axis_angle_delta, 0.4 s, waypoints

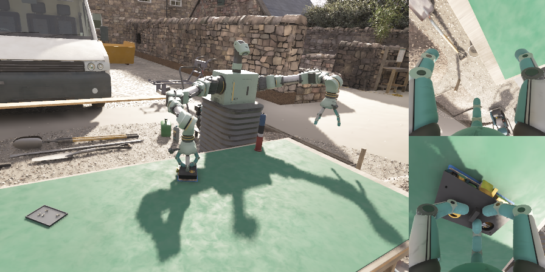R 481 -584 30, -1 4 -100, -90 44 2, 26, tips 0 -24 132, 16 11 132, -17 10 132. L 539 329 200, -1 0 -100, 0 -100 0, 142, tips 0 82 147, 71 -41 147, -71 -41 147. Base. Camera 1528 -1145 650, -80 49 -35, 50 86 7

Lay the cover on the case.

right position: 0.0 0.0 0.6; rotation: 0.37 0.92 0.10 0.1; gripper: 1.8; thumb: 0.0 0.5 -0.1; index: -0.4 -0.3 -0.3; middle: 0.5 -0.3 -0.3
left position: 0.0 -0.1 0.0; rotation: 1.00 -0.06 -0.07 0.1
